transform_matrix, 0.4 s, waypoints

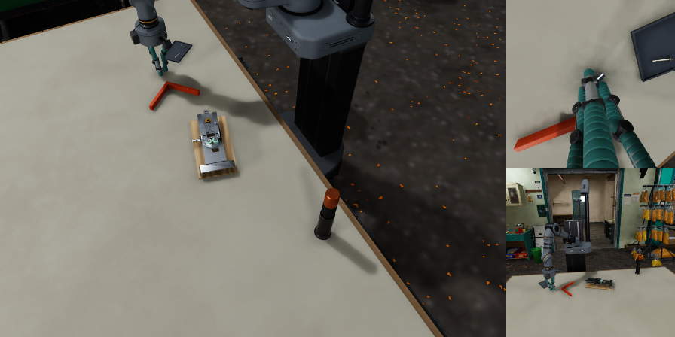R 532 -185 16, 0 0 -100, -50 -87 0, 18. Base. Camera 745 1045 1025, -25 -53 -81, -89 45 -2
matrix: 0.865 -0.501 0.000 0.532 -0.501 -0.865 0.004 -0.185 -0.002 -0.003 -1.000 0.016; gripper: 0.018
base: 0.000 0.000 0.000

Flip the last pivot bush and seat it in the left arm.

matrix: 0.861 -0.508 -0.001 0.531 -0.508 -0.861 0.004 -0.176 -0.003 -0.003 -1.000 0.034; gripper: 0.014
